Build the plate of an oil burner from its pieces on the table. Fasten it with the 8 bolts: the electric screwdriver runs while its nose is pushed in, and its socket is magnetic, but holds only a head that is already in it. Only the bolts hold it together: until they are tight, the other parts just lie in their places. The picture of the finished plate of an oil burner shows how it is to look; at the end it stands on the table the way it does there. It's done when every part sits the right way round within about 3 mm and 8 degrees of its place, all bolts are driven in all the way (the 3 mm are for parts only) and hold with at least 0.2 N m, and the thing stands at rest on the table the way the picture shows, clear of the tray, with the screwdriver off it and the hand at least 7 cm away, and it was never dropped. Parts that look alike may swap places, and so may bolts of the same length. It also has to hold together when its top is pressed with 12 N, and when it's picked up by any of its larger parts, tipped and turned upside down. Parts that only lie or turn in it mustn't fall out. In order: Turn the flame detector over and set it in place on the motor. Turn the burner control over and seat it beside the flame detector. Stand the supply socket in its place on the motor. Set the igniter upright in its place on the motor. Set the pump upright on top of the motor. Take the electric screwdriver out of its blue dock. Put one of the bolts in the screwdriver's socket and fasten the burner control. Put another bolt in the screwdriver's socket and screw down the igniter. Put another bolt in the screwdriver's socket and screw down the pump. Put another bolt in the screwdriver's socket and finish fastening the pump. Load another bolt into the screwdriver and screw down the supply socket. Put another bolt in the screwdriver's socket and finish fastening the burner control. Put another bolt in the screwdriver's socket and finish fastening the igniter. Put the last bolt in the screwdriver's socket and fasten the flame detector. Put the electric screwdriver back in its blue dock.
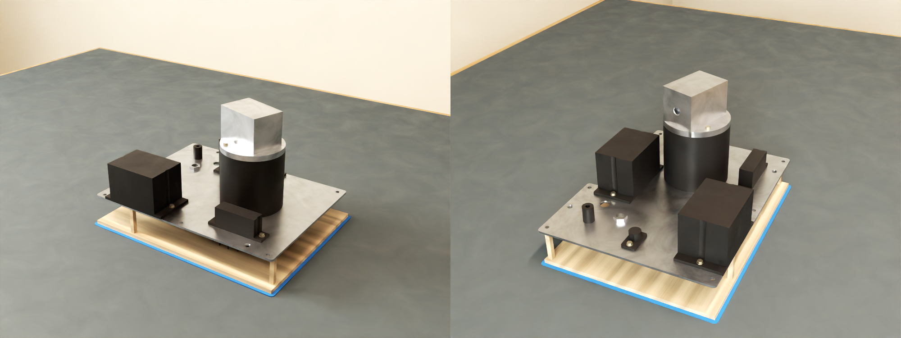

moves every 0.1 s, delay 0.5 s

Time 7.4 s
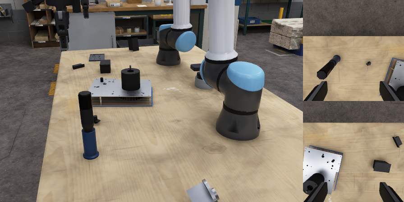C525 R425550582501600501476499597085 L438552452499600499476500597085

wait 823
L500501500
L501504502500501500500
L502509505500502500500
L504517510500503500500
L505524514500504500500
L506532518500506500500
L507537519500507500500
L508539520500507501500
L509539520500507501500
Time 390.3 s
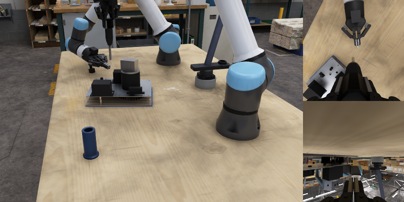C525 R443615599577521440561499579001 L449562592500600502572499569034

hold
hold
hold
hold
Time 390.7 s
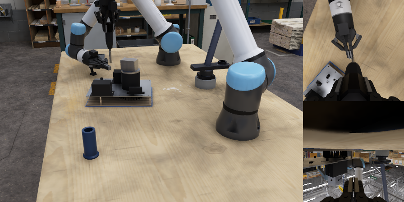C525 R444614594578515439562500579001 L448567595500600502574499567034

hold
hold
L500499500
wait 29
L500499499
L499499498
L498499496
L498500494
L498500493
L498501495
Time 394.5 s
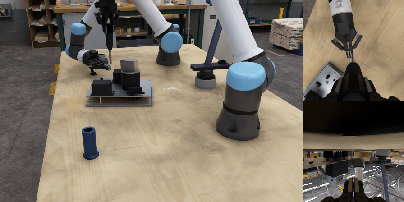C525 R445614594578514439562499578001 L448567595500600502574499567034

hold
hold
hold
hold
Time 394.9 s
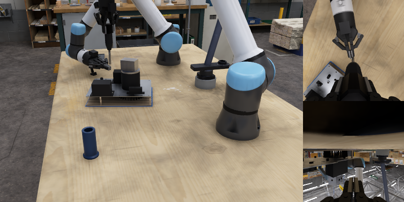C525 R445614594578514439562499578001 L448568593500600502574499567034

hold
hold
hold
hold
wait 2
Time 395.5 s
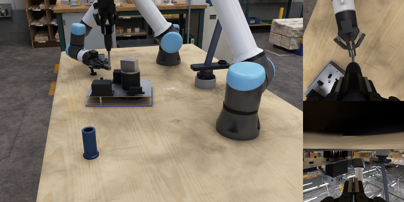C525 R445614594578514439562499578001 L447568592500600502574499567034

hold
hold
hold
hold
hold
L500500500
L500501500
L500501500
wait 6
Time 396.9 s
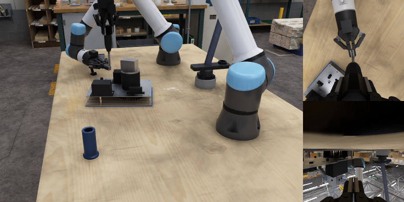C525 R445614594578514439562499578001 L447569592500600502574499567034

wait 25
L500500500500494500500
L500500500500487500500
L500500500500483500500
L501499500500483500500
L501499499500483500500
L500499500500483500500
L500499500500482500500
L500499500500483500500
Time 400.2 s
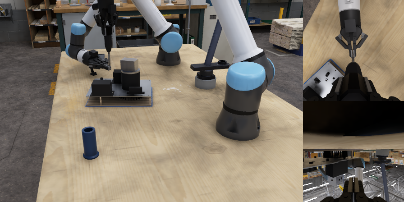C525 R445614594578514439562499578001 L447569592500600502562499578034

L500499500500483500500
L500499500500483500500
L500499500500483500500
L500499500500483500500
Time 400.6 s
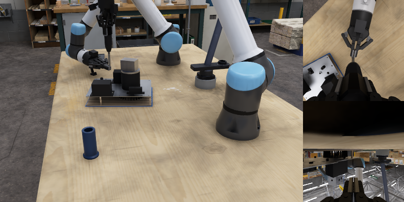C525 R445614594578514439562499578001 L447569592499600502539498592034

L501499500500482500500
L501498500500483500500
L500498500500483500500
L500499500500483500500
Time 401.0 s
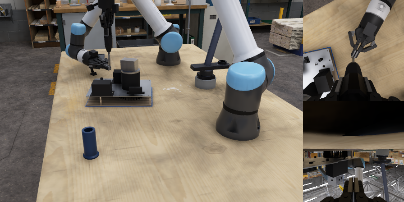C525 R445614594578514439562499578001 L447569592499600502518498598034

L500499500500483500500
L500499500500483500500
L500498500500483500500
L500498500500484500500
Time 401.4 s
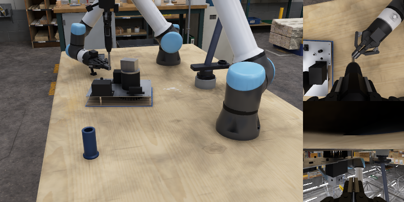C525 R445614594578514439562499578001 L447569592498600502488498599034

L500499500500495500500
L500500500500509500500
L500500499500517500500
L500499499500518500500
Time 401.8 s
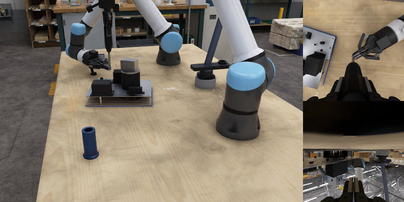C525 R445614594578514439562499578001 L447569592498600502465497594034

L500499500499518500500
L500499500499518500500
L500499500500512500500
L500499499500505500500
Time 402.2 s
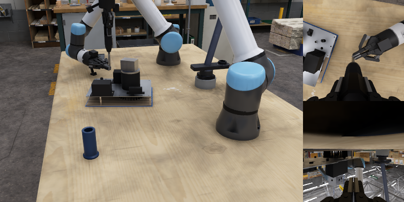C525 R445614594578514439562499578001 L447570592498600502469497595034

hold
L500499500
hold
hold
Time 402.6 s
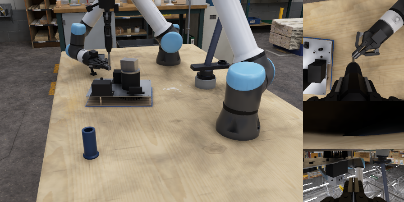C525 R445614594578514438562499578001 L447569592498600502492498600034

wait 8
L500499500499500500500
hold
hold
hold
hold
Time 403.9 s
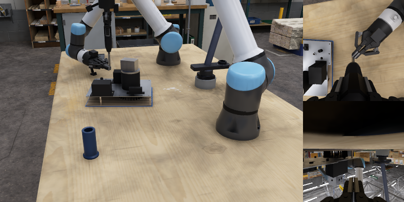C525 R445614594578514439562499578001 L447569592498600502493498600034

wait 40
R500500500500500500514
R500500500500500500503
hold
L500499500
hold
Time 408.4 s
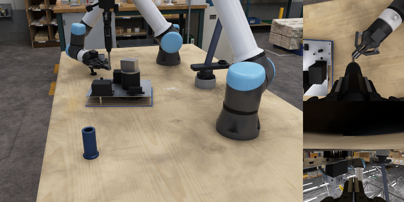C525 R445614594578514439562499578001 L447569592498600502493498600034

R499500501 L500498500
R498500503 L500495500
R495499508501500500500 L500491500
R491498515504500501500 L501484499
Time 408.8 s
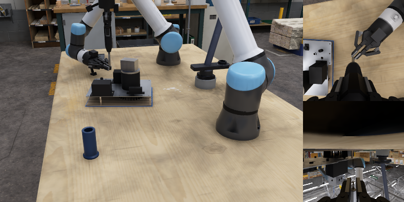C525 R445614594578514438562499578008 L447570592498600501493498600034

R487498523508501502500 L501476499
R486499532512503502500 L503471496
R487499539517505503500 L509474489
R487499544521506504500 L516480481
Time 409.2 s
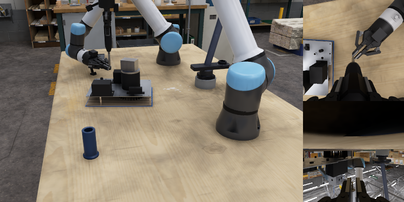C525 R443614596578514439562499578008 L447568592498600501493498600034

R490500547522508504500 L523489474
R490501550524510504500 L529494469500500500500
R489501549524511503500 L531497467
R487501549524512503500 L530497466
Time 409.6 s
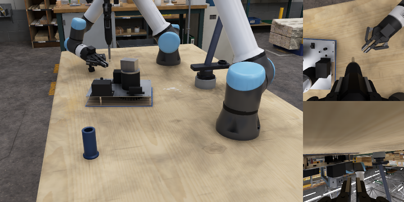C525 R438613610574528439566487574008 L450557589498600501493498600034

R487502550525515504500 L529498465
R488501549525517505500 L528499465
R488499549525518505500 L527503466
R488498548525520504500 L523508471
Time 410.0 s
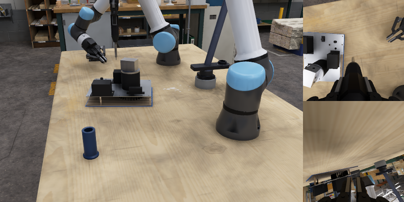C525 R433614631563552442577468555008 L461555577497600502493498600034

R487498548524522505500 L517516480499500500500
R488499549524524505500 L510521488
R489500550523525506500 L504522495
R489500548522526507500 L499517499
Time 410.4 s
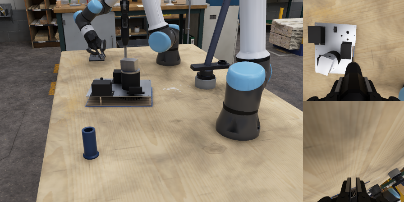C525 R427614653546574452589458520008 L474555561497600502493498600034

R488500549522528507500 L498511500
R488501548521529508500 L498505500
R489504544519527508500
R492506536515522507500
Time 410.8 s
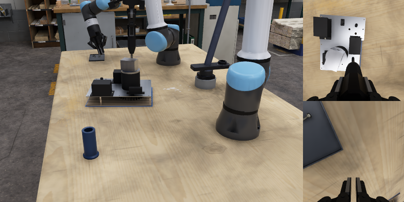C525 R422614674526591467590465475008 L479564555497600502493498600034

R494510525511515505500
R496512515507509503500
R499511505503504502500
R500508501
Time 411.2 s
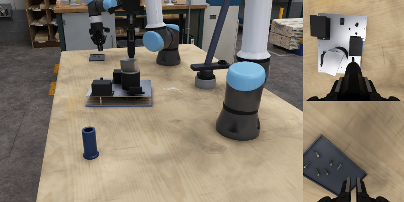C525 R417615694507599489573487432008 L478567555497600501493498600034

hold
hold
R500500499
hold
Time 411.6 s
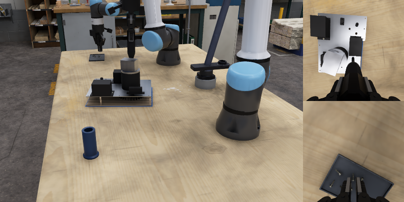C525 R416619702501600499561498421008 L478567555497600501493498600034

hold
hold
hold
hold
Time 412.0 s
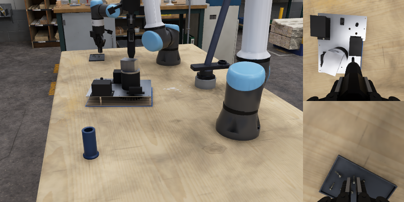C525 R415620702501600499561499421008 L478567555497600501493498600034

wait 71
R500501500 L500500501
R500505500 L500502502
R500509499500499500500 L499505503
R501512499 L498508503
R500512500501499500500 L497509503
R500509500 L497506503
R500505500 L498503501
R500502500 L499501500
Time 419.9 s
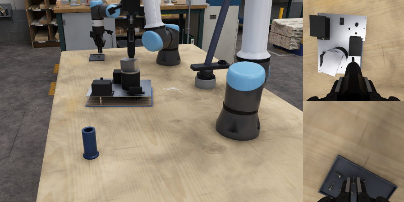C525 R415622702501600499561499421008 L478568556497600501493499600034

hold
hold
hold
hold
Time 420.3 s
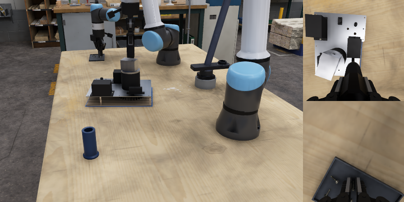C525 R416626702501600500562499422008 L477572557498600501493499600034

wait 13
R500501500500500500495
L500501500
R500501500500500500494 L500502500
hold
L500500500
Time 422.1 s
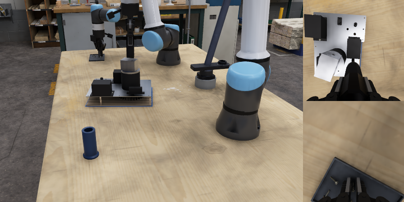C525 R416626702501600500562500422008 L477572557497600501493498600034

hold
hold
hold
hold
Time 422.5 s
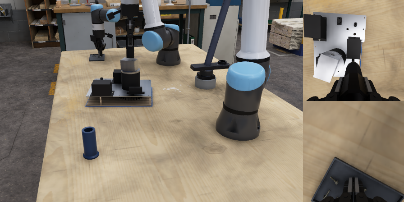C525 R415626702501600500562500422001 L477573557497600501493498600034

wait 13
L500501500
L500503500
L500505500
L500504500
L500504500
L500505500
hold
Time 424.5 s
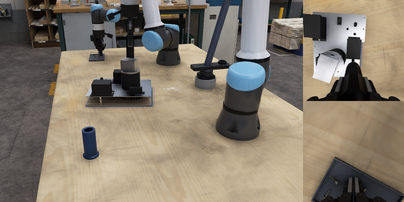C525 R415626702501600500562500422001 L477574557497600501493498600034

hold
L501504500
hold
hold
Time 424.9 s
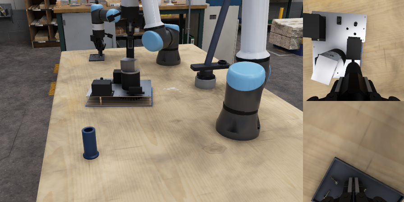C525 R415626702501600500562500422001 L477576557497600501493499600034

L500504500
hold
hold
L500504500
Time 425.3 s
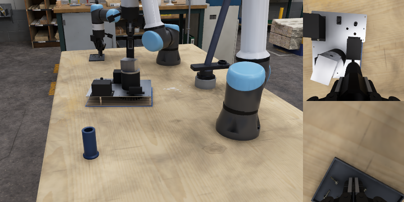C525 R415626702501600500562500422001 L477576557497600501493499600034

hold
hold
L501504500
hold
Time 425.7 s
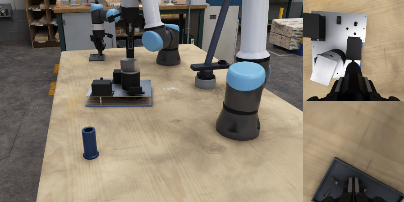C525 R415626702501600500562500422001 L477576557497600501493499600034

hold
L500504500
hold
hold
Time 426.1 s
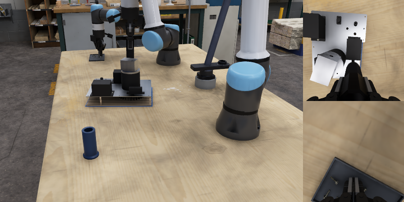C525 R415626702501600500562500422001 L477576557497600501493499600034

L501505500
hold
L500504500
hold
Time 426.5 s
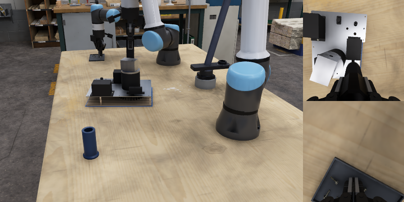C525 R415626702501600500562500422001 L477577557497600501493499600034

hold
L501504500
hold
L501505500
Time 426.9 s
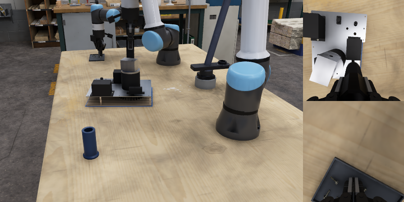C525 R415626702501600500562500422001 L477577557497600501493499600034

hold
hold
hold
hold
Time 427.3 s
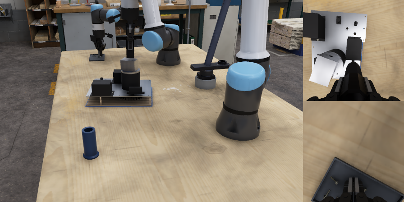C525 R415626702501600500562500422001 L477577557497600501493499600034

hold
hold
hold
L500505500
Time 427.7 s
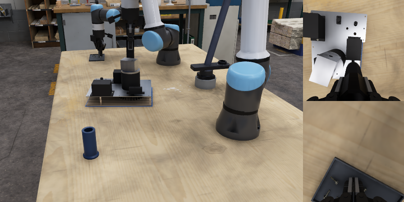C525 R415626702501600500562500422001 L477577557497600501493499600034

hold
hold
hold
hold
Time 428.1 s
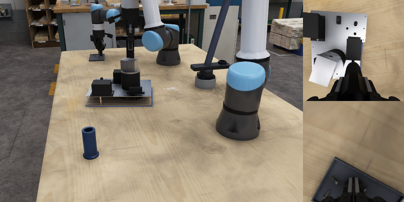C525 R415626702501600500562500422001 L477577557497600501493499600034

hold
hold
hold
L501505500
